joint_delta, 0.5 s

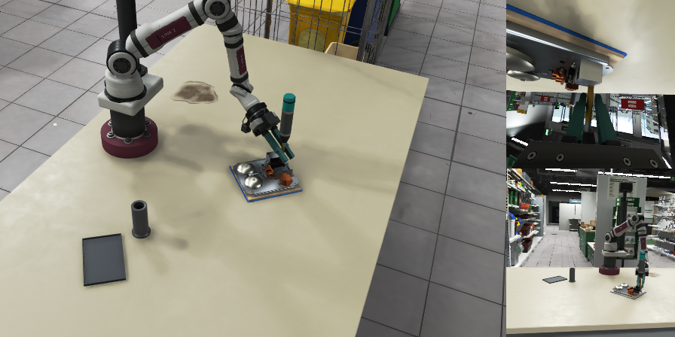R joints -29 52 117 -136 63 152, 483 74 820, 78 -38 -50, 44 90 0, 16. Camera 786 -1160 1820, -24 73 -64, 93 36 7

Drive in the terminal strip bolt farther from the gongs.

R470525407701520402500
